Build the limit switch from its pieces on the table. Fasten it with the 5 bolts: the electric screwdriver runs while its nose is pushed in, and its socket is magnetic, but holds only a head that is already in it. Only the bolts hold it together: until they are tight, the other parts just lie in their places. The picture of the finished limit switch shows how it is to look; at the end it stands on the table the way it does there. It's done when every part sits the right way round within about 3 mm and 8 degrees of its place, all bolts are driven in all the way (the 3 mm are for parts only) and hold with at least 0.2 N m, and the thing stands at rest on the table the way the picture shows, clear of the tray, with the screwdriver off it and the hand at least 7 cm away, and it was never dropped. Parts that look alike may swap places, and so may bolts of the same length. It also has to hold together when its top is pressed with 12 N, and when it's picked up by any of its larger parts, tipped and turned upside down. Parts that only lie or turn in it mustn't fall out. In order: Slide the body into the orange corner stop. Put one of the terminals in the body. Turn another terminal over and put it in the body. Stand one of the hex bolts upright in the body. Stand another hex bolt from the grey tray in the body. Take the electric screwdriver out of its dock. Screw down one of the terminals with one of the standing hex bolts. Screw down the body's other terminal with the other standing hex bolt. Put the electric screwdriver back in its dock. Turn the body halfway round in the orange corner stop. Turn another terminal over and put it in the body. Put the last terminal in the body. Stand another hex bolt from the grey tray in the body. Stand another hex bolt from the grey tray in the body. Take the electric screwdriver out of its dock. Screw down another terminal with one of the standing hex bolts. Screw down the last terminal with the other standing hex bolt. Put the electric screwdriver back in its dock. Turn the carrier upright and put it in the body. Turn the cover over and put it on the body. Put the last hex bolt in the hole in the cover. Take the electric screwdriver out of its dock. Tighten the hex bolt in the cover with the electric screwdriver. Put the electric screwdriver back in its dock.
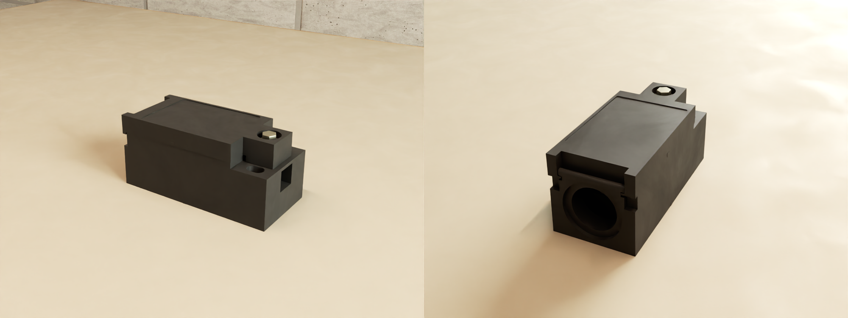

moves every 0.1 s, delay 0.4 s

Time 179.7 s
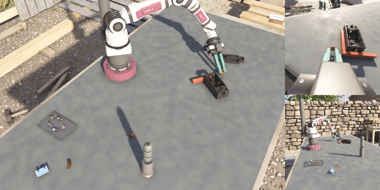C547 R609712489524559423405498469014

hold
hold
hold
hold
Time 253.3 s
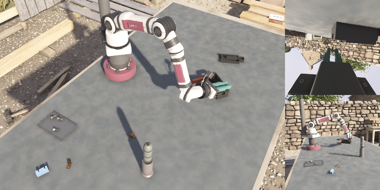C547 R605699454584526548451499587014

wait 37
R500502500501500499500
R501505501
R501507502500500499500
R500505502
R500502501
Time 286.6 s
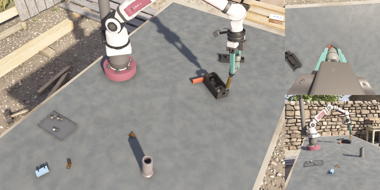C547 R606678454518597482430499428030

R500504500
R500505500
hold
hold
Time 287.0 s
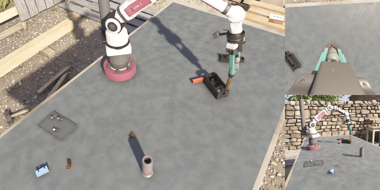C547 R606679454518597482430499428030

hold
hold
hold
hold
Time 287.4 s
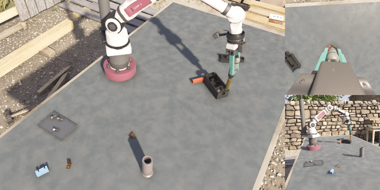C547 R606680454518597482430499428030

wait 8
R500498500
R500493500
R500487501
R499481504
R496482512
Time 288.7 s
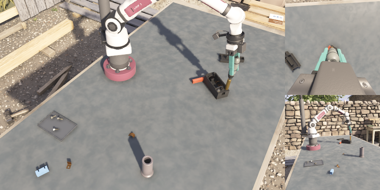C547 R606681454518597482430499428030

R493487521
R490493528
R488498532
R488503530
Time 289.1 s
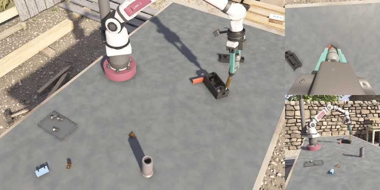C547 R606676455518597482430499428030

R491507523
R494509514
R497509506
R499506501
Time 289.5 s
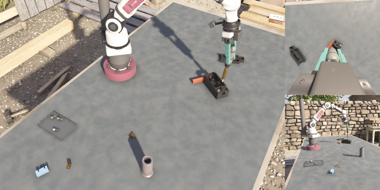C547 R602673465518597481430499428030

R500503500
R500500500
hold
hold
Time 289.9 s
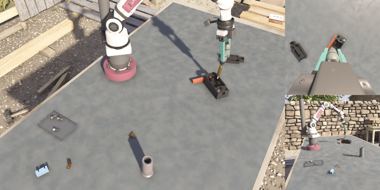C547 R600676472518597482430499428030

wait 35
R500500500
R499504499
R498509499501500499500
R498509499
R499504499
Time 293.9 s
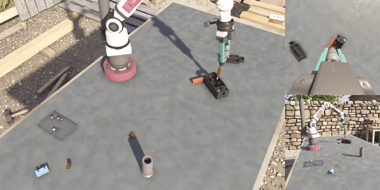C547 R599677472518597482430499428030

R500501500
hold
hold
R500499500
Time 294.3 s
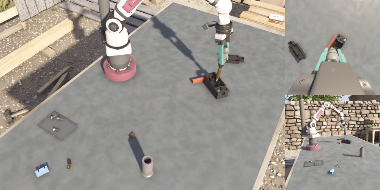C547 R599680472519597483430501428030

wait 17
R501500500
R501501500
R500502501
R500502501
hold
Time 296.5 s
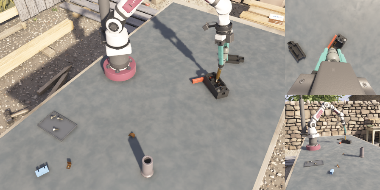C547 R599681472519597483430501428030

R500501500
R500503500
R500504500
R500502500
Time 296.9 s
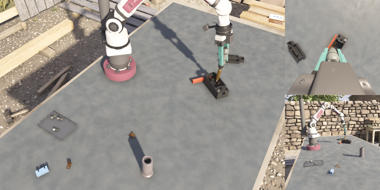C547 R599682472519597483430501428030

R500501500
R499501500
hold
hold
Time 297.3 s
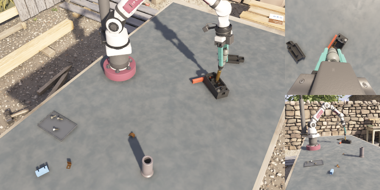C547 R599683472519597483430501428030

hold
hold
hold
hold
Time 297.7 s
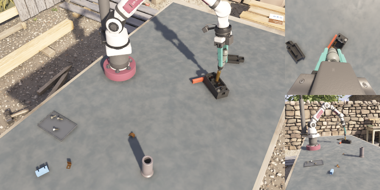C547 R599684472519597483430501428030

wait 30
R500501500
R500502500
R501503500
R501503500500500501500
R501505500499500501500
R501506501499500501500
R501505500
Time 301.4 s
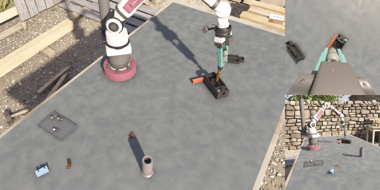C547 R599684472519597483430501428030

R500505500
hold
R500505500
hold
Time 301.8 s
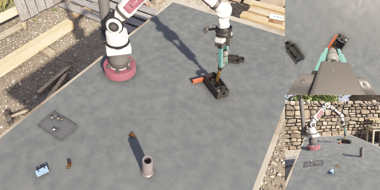C547 R600685472517597482430499428030

hold
R500505500
hold
R500505500
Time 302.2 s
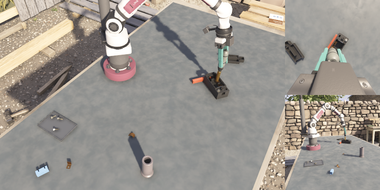C547 R600685472517597482430499428030

R500506499
hold
R500506500
R500506500
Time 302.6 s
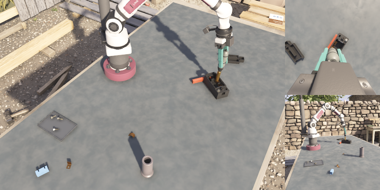C547 R600686472517597482430499428030

hold
R500507500
hold
hold
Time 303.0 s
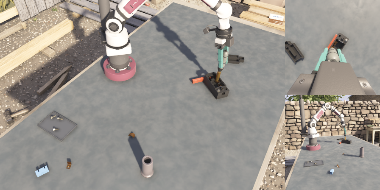C547 R600686472517597482430499428030

R500507499
hold
R500507500
R500507500
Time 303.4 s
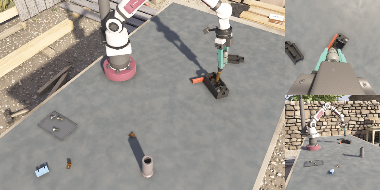C547 R600686472517597482430499428030

hold
hold
hold
hold
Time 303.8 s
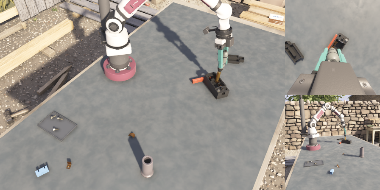C547 R600686472517597482430499428030

hold
hold
hold
R500506500
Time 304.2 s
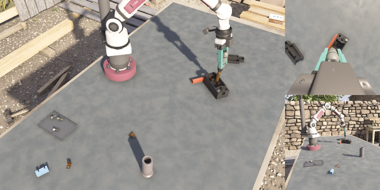C547 R600687472517597482430499428030

hold
hold
hold
hold
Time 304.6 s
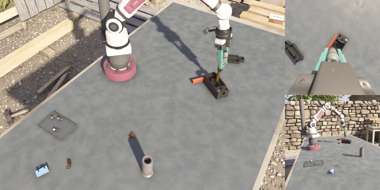C547 R600687472517597482431499428030

hold
hold
hold
hold
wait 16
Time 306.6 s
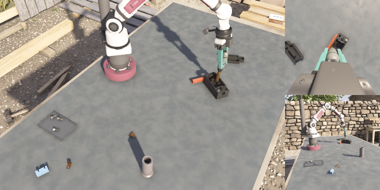C547 R600687472517597482430499428030

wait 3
R500505500
R500502499
R500499499
R500498500
R501498501500500500500
R501499501501500500500
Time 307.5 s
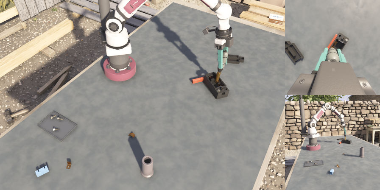C547 R600687472517597482430499428030

R501499501
R501500502502500499500
R502500502
hold
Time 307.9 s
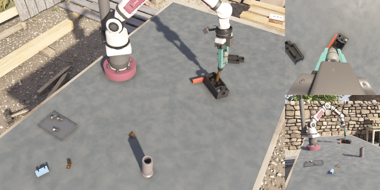C547 R600686472517597482430499428030

hold
hold
hold
hold
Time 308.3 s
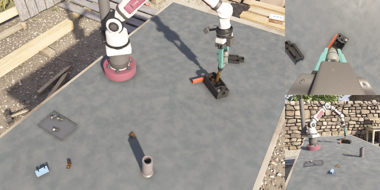C547 R600686472516597482430498428030

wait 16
R501500502502500498500
R503500502
R504500503503500497500
R504499503
hold
R503498503
R503497503
hold
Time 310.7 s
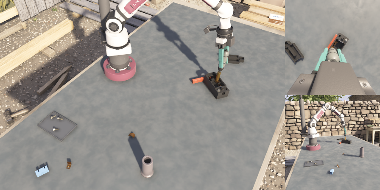C547 R600686472516597482430498428030

R504496503503500497500
hold
R503495502
R502496502502500497500
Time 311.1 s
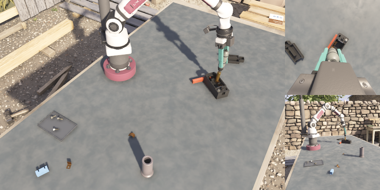C547 R600686472516597482430498428030

R501497501
R500497500
R500497500501500499500
R500497500
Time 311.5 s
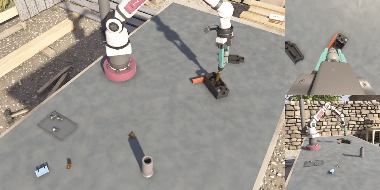C547 R600685472516597482431498428030

R500498499
R499497499
hold
R500498500
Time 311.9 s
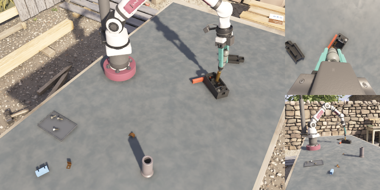C547 R600684472517597483430499428030

hold
hold
hold
hold
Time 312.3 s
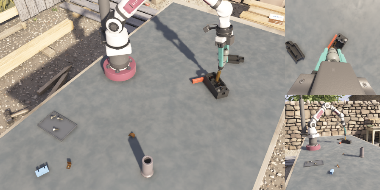C547 R600684472517597483430500428030

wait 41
R500498500
R500495500
R500490499
R499485496
R499483492
R498486485501500499500
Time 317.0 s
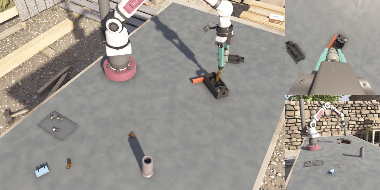C547 R600683472517597483430499428030

R497491478
R495496471
R495499468
R496500469
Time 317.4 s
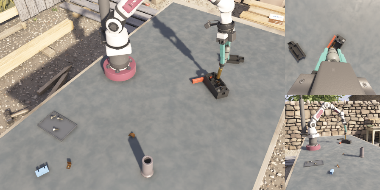C547 R599677469517597483431500428030

R496500474
R497499481499500500500
R498499489
R499499495
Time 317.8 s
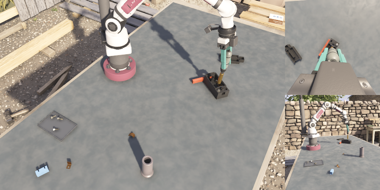C547 R598676457518597484431501428030

hold
hold
hold
hold
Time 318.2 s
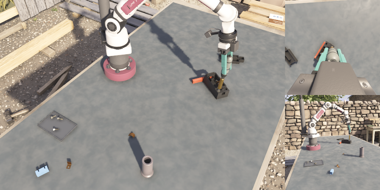C547 R596676450518597484431500428030

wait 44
R500501500
R501503501499500500500
R501505502498501500500
R500506502
R500506501
R500504500
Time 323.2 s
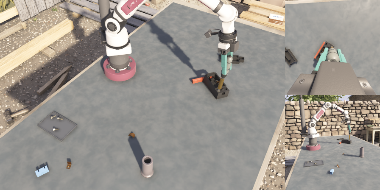C547 R596676450518597483431500428030

R500503500
R499503500
R499504500
R500504500
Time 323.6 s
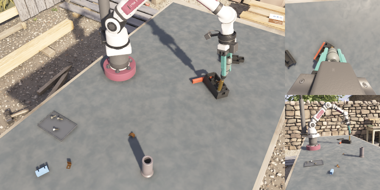C547 R597679451518597481430499429030

R500505500
hold
hold
hold
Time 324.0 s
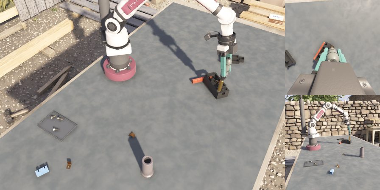C547 R597680451518597481430499429030

hold
hold
hold
hold
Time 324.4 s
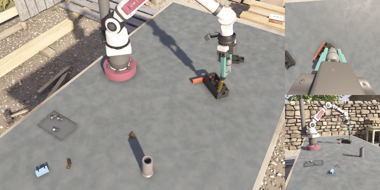C547 R597680451518597481430499429030

hold
hold
hold
hold
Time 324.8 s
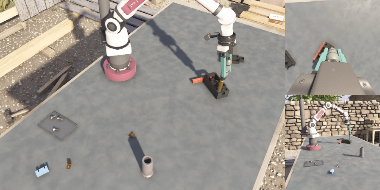C547 R597680451518597481430499429030

hold
R499502500
R500497500
R500491500
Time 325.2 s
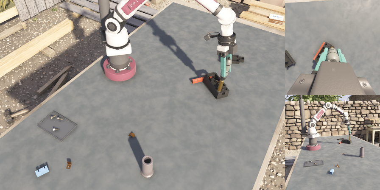C547 R597680451518597481430499429030

R500489500
hold
R500497500
hold
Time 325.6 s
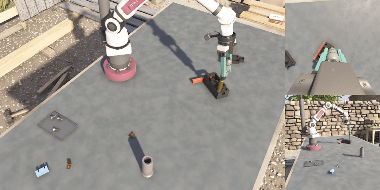C547 R597679451518597481430499429030

hold
hold
hold
hold
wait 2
